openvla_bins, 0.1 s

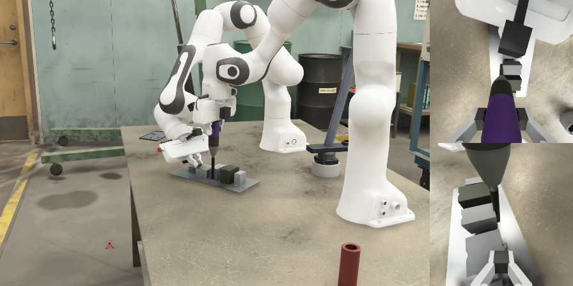R -61 72 1691, 51 73 -45, -78 18 -60, 0. L -1 -46 1598, -2 96 28, 58 -21 79, 37. Camera 1346, 1 -96 -27

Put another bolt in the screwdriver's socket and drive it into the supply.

128 128 128 128 128 128 1 128 128 128 128 128 128 0
